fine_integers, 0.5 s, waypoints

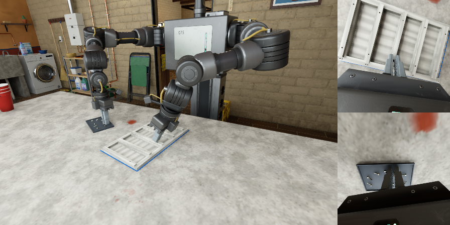R 561 -238 15, 1 0 -100, 15 99 0, 8. L 579 87 36, 1 -46 -89, -100 1 -1, 6. Base. Camera 1031 457 388, -75 -52 -40, -56 83 -3
56096,-23841,1507,2406,31253,-39,753,57947,8664,3621,19509,-19676,4858,613,0,0,0

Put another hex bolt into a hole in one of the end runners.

56017,-23819,1387,2406,31254,-44,93,57935,8628,3553,19518,-19677,4855,0,-3,0,3
